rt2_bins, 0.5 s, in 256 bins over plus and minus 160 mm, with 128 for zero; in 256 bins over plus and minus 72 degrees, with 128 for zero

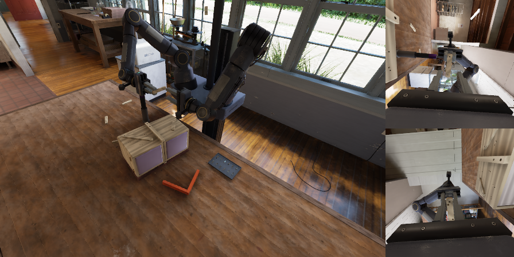R 436 -17 306, 0 100 -2, 1 -2 -100, 15. L 408 61 308, 1 -100 0, -1 0 100, 36. Base. Camera 900 605 725, -59 -47 -65, -65 76 5

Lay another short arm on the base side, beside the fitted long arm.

0 126 133 128 129 129 128 255 128 128 128 128 128 128 172 128 128 128
